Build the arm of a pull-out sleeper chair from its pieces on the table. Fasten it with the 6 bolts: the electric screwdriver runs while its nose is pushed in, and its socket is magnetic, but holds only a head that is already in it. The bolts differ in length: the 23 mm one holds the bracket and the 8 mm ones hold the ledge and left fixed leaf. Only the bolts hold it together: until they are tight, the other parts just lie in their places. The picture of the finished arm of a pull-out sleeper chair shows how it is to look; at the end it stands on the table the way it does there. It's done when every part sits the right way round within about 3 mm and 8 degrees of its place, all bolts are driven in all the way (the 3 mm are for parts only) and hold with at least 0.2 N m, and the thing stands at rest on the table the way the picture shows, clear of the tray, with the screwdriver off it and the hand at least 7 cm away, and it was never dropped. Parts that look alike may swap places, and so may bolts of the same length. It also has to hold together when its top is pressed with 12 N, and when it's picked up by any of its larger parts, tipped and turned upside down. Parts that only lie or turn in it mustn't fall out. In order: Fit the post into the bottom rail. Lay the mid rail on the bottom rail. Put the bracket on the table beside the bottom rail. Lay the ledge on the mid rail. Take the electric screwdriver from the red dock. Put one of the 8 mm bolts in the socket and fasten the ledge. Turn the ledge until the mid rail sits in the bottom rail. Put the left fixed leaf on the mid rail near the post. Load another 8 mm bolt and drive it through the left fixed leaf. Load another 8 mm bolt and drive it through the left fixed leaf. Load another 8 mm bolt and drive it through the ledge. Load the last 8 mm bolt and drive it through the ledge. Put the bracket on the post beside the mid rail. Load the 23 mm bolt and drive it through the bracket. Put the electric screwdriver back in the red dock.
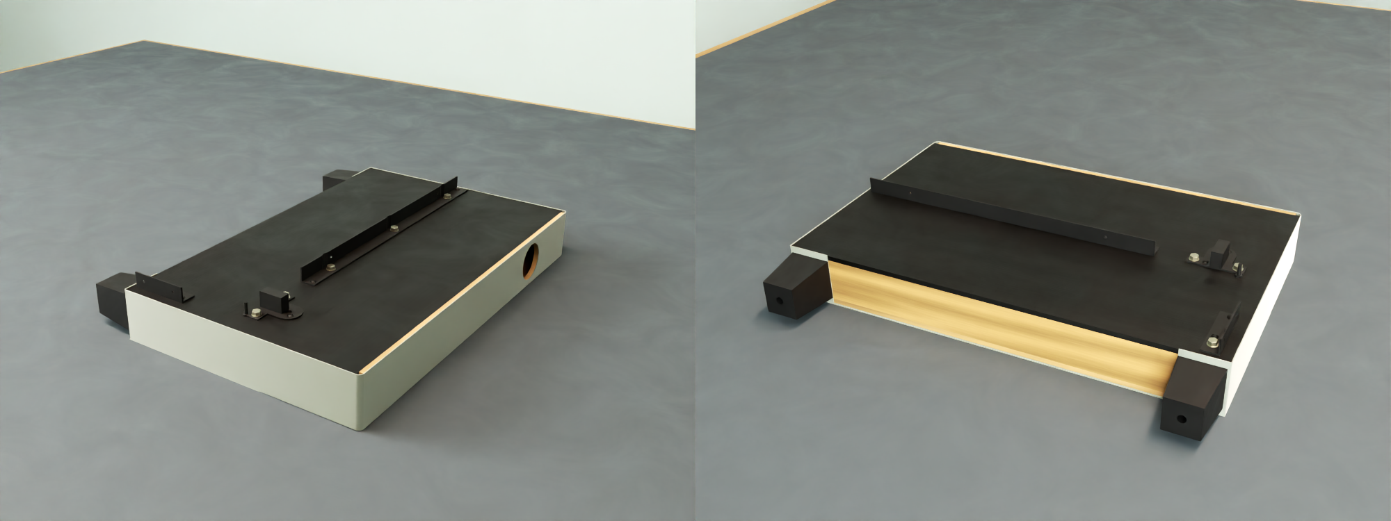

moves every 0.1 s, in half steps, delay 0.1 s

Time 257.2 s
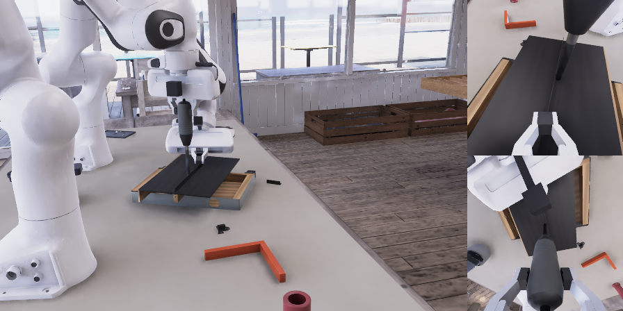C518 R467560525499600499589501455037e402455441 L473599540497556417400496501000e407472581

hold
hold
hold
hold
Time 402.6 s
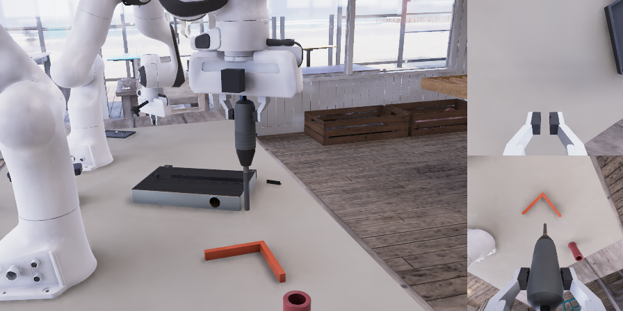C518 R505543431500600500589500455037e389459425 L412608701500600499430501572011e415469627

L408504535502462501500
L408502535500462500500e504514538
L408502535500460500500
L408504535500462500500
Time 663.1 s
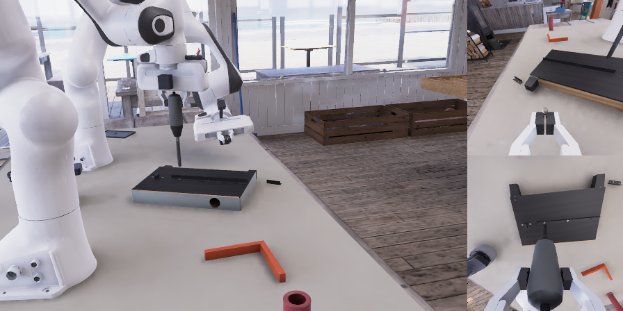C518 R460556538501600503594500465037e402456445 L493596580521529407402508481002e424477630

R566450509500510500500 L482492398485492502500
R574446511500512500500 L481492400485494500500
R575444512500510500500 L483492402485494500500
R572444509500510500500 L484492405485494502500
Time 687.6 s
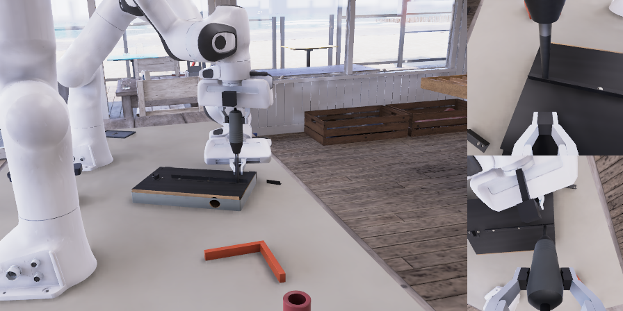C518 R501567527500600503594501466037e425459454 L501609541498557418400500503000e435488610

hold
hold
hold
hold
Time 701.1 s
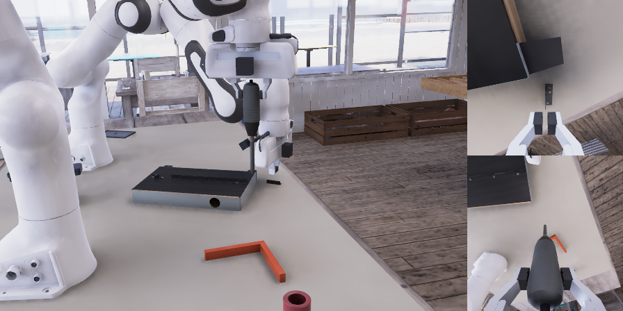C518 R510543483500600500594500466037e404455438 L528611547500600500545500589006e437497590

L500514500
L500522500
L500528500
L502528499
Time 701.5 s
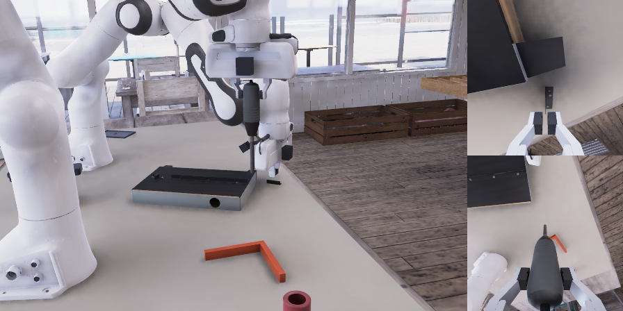C518 R510543483500600500594500466037e404455438 L528613547499600500545500589006e438498589

L502526499
L500518500
L500510500
hold
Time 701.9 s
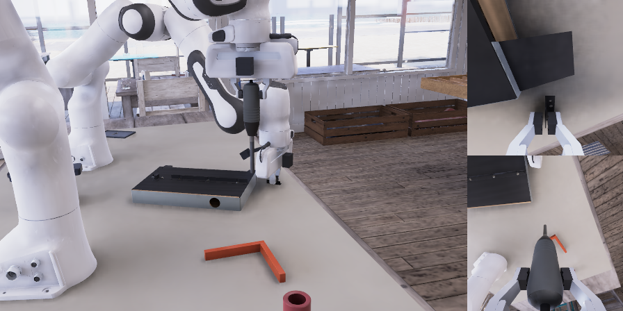C518 R510543483500600500594500466037e404455438 L528619547499600500545500589006e440502589

L500502500
L500500500
L500500500501500498494
hold
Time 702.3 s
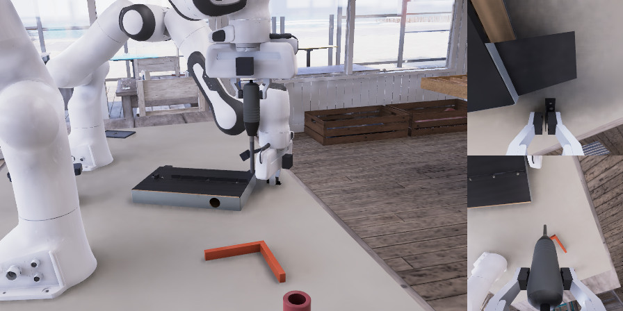C518 R510543483500600500594500466037e404455438 L528620547500600500545500589006e440502589

hold
hold
hold
hold
hold
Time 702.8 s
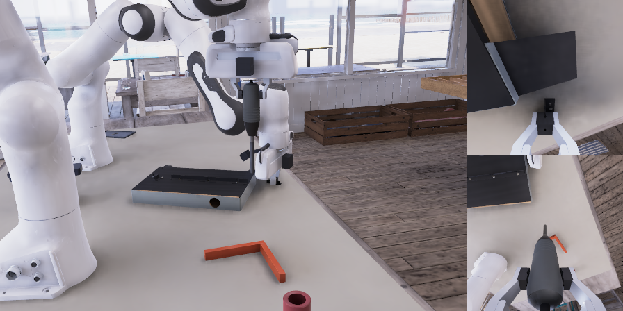C518 R510543483500600500594500466037e404455438 L528620547500600500545499589000e440502588

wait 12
L500494500
L500484500
L498466499
L494450500499502502500
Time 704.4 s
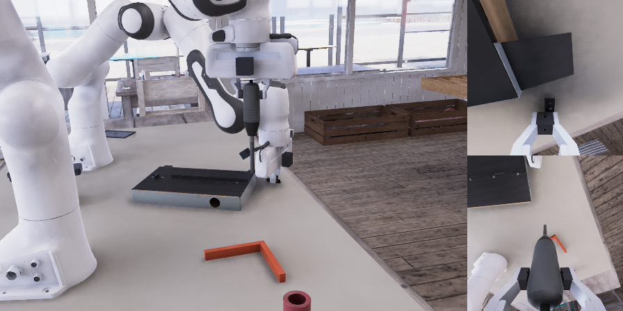C518 R510543483500600500594500466037e404455438 L528617547500600500545499589000e439501589

L479436503500510500500
L461430508500518500500
L445428510500524500500
L439426513499528502500
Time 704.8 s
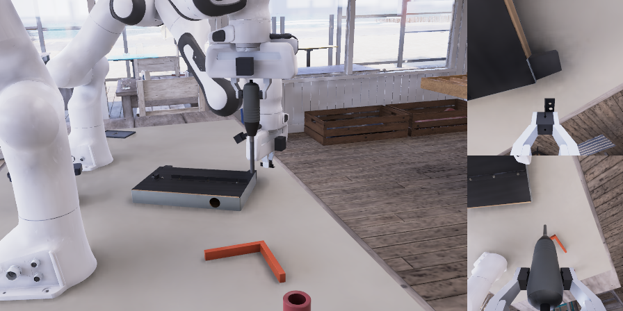C518 R510543483500600500594500466037e404455438 L522604548501600500553500585000e434491591

L431428510499530502500
L428432512501530502500
L424442513501532502500
L420450514499534502500
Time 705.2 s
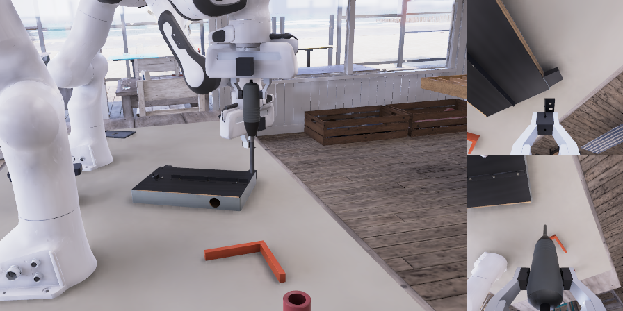C518 R510543483500600500594500466037e404455438 L507589550501600500570499571000e421476597

L415458515499538502500
L410466513499540502500
L407474516501540502500
L404482518501540502500
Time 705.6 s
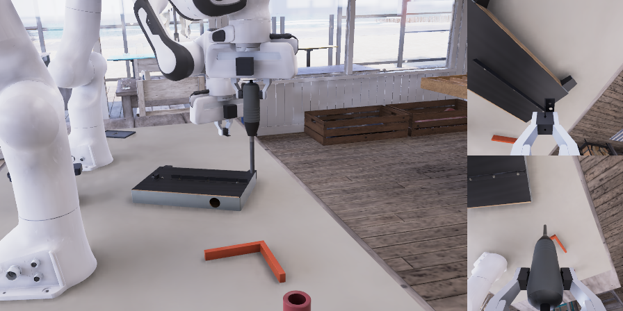C518 R510543483500600500594500466037e404455438 L489581553501600499587500549000e406465601

L405490516499542502500
L403496515499542502500
L405506516502542501500
L409518517502540501500
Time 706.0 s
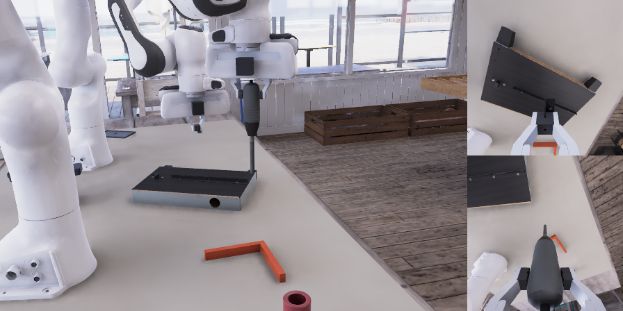C518 R510543483500600500594500466037e404455438 L472579556500600499597500524000e390458604

L411536515501538502500
L415548515499534502500
L420556514499534502500
L424558513499532502500
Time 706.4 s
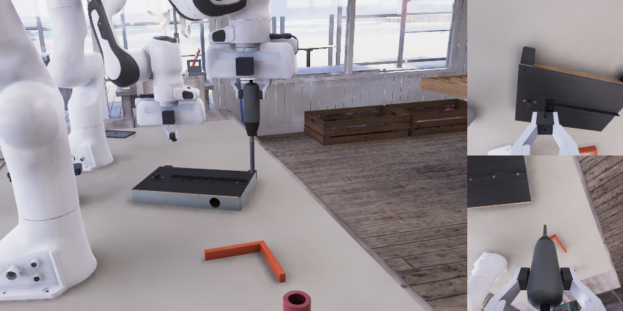C518 R510543483500600500594500466037e404455438 L451587560500600499600499493000e380456605

L437558510499526502500
L459554508502518501500
L479542503
L492528500499502502500
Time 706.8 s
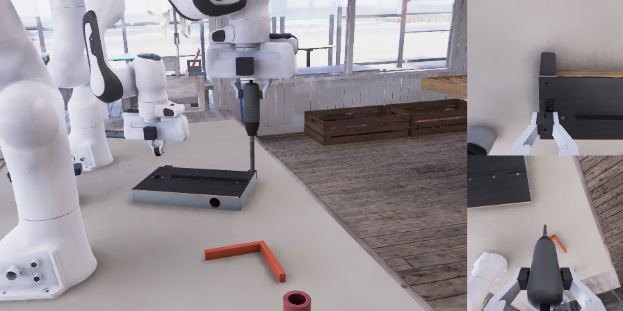C518 R510543483500600500594500466037e404455438 L440597561500600500597500476000e383457603

L498514499
hold
hold
hold
hold
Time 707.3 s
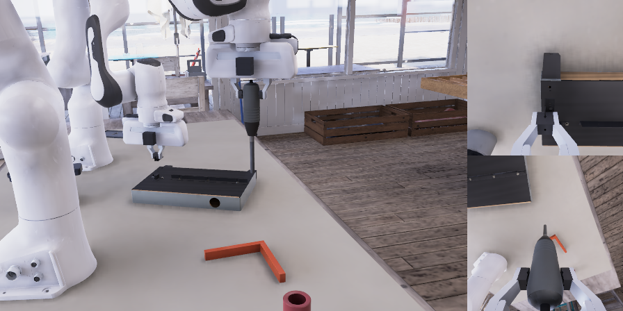C518 R510543483500600500594500466037e404455438 L439601561499600499597501475000e388458602

L500500500501502498500
hold
hold
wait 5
L500506500
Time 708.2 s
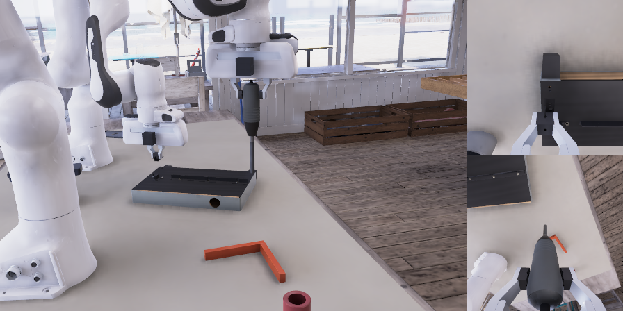C518 R510543483500600500594500466037e404455438 L439601561500600500597500475000e388458602

L502512501
L502524501
L501530498498502499500
L499530498
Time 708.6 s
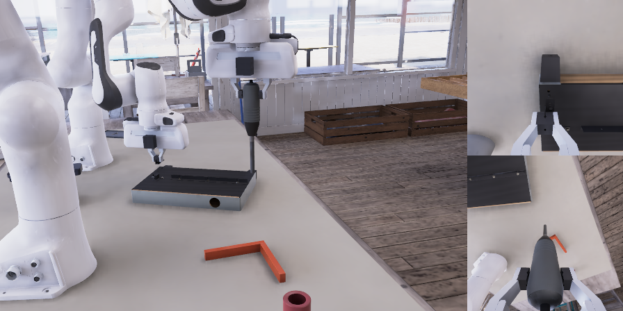C518 R510543483500600500594500466037e404455438 L439605561500600500597500474000e392459601

L500520500
L500512500
L500508500
L500506500
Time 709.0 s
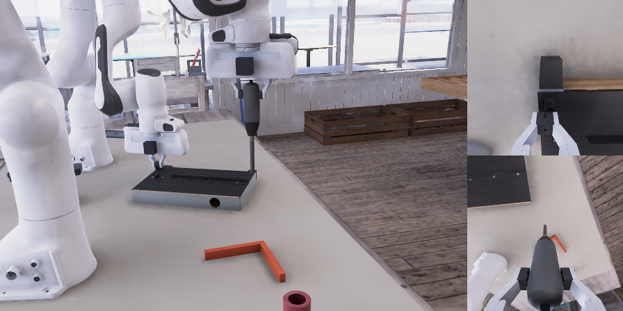C518 R510543483500600500594500466037e404455438 L439609561500600499596500474000e398462600

L500504500
L500504500
L500504500
L499504502
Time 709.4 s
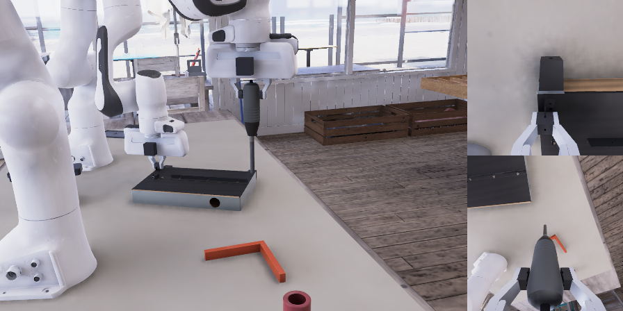C518 R510543483500600500594500466037e404455438 L439610561500600499596499474000e400462599

L498506501
L498506499
hold
L501506498
hold
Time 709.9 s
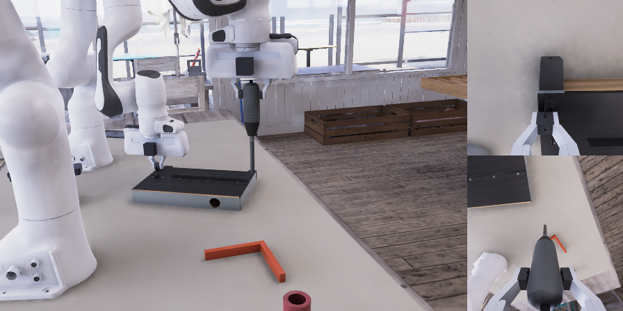C518 R510543483500600500594500466037e404455438 L439610561500600499596499474000e400462599

L502506501
L501508502
hold
L499508504500498500500
L498508501500494500500
L498508501499490502500
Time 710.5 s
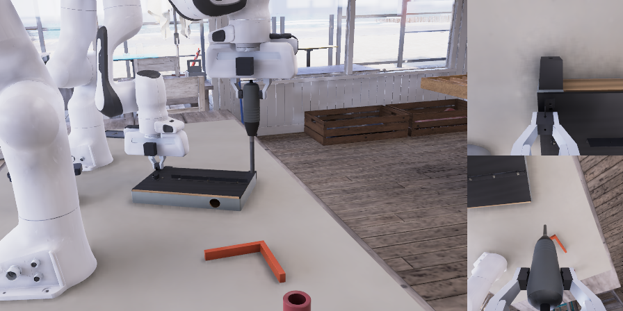C518 R510543483500600500594500466037e404455438 L439610561501600499597499474000e400462599

L498508499499492502500
L499508498500498500500
L501508498500512500500
L500508500500520500500
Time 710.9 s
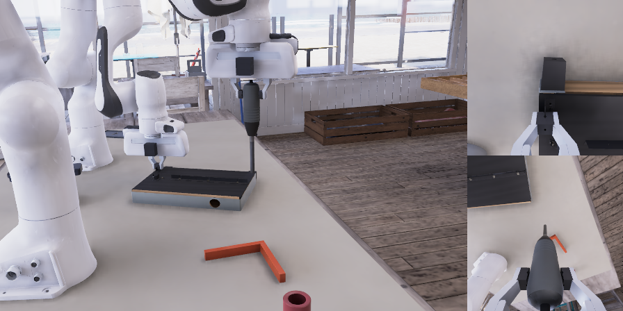C518 R510543483500600500594500466037e404455438 L439610561501600499597499477000e400462599

L500508500500516500500
L500506500500504500500
L501506498502496501500
L501508498502492501500
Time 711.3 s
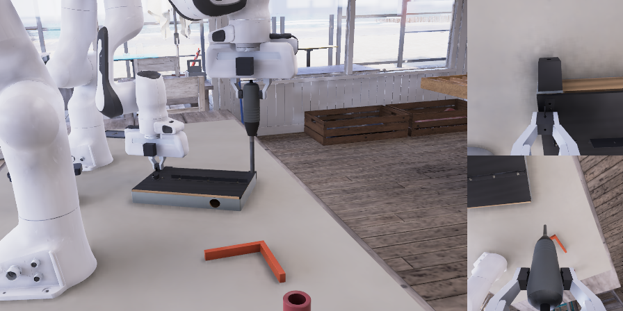C518 R510543483500600500594500466037e404455438 L439610562501600499596499471000e401463599

L501508498500494500500
hold
hold
hold
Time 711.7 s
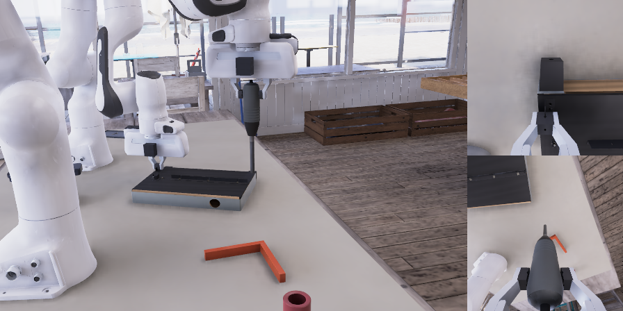C518 R510543483500600500594500466037e404455438 L439610562501600499596499474000e400463599

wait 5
L500508500
L500504500
L500502500
L500494500
L501486498
L501484498
L500488500
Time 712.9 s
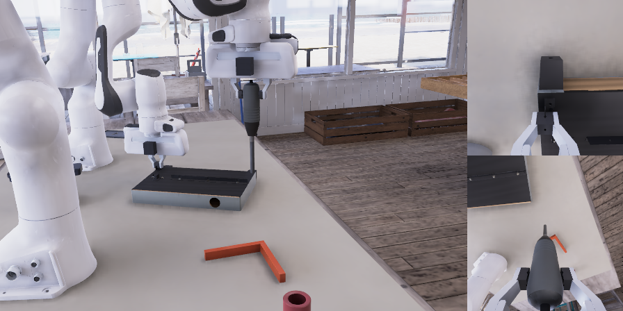C518 R510543483500600500594500466037e404455438 L439608561501600499596499474000e399462599

L498494501
L500496500
hold
hold
hold
